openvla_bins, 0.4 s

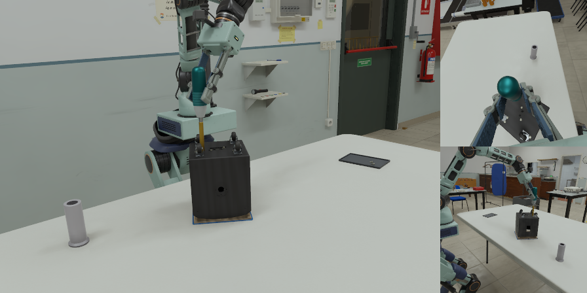R -48 -130 914, -33 92 -19, -77 -15 61, 35. Base. Camera 1216, -5 -96 -28

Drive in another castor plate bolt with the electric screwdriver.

128 129 129 128 128 128 46 128 128 128
